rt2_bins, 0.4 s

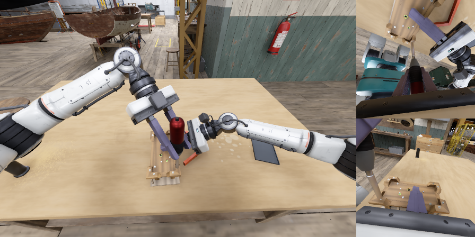R 445 42 847, -5 89 -46, 100 5 0, 0. L 347 -15 979, -53 -48 -70, 66 -75 1, 36. Base. Camera 152 -3 1277, 73 -2 -68, -3 -100 0

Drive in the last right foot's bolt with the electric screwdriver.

0 128 128 128 128 128 128 255 130 127 128 128 128 156 255 128 128 128
